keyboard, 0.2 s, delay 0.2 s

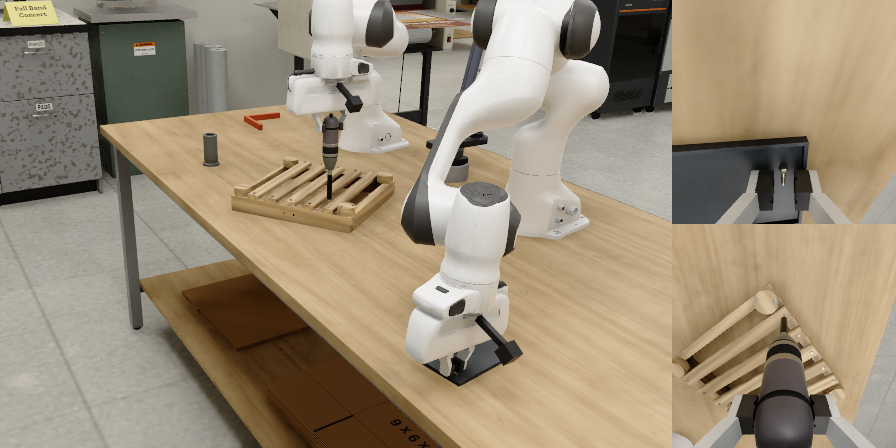R -1 418 1559, 1 100 -1, -86 0 -51, 35. L 199 639 977, -8 99 -7, -76 -10 -64, 14. Camera 658, 1 38 92, 100 -3 0

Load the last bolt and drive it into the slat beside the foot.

R> f1 e8 x35
